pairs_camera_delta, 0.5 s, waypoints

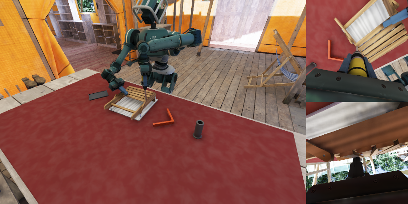R -191 -62 976, 72 68 -14, 57 -48 67, 0. L -51 -120 850, 2 83 56, -18 -55 81, 34. Base. Camera 598, -2 -82 -57

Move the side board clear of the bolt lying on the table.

R: position x=-1 y=+4 z=+3 rotation rx=+0.7 ry=-0.3 rz=+0.3 grip=+2 | L: position x=+0 y=-2 z=-2 rotation rx=+0.3 ry=+0.0 rz=+0.0 grip=-34
